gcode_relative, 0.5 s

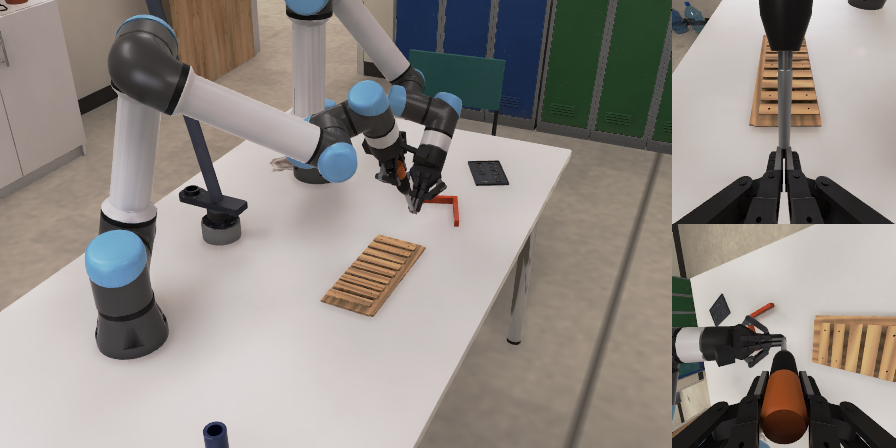R 435 124 223, 4 54 -84, -1 -84 -54, 33. L 441 241 78, -2 -69 -73, -100 3 0, 2. Camera 1014 -1300 1013, -40 76 -52, 89 45 -2

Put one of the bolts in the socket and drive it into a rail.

T1 G91 G1 X0.1 Y0.0 Z0.0 A0.1 B0.3 C0.0 S14.7
T2 G91 G1 X-0.1 Y0.6 Z0.2 A0.0 B0.0 C0.0 S0.0
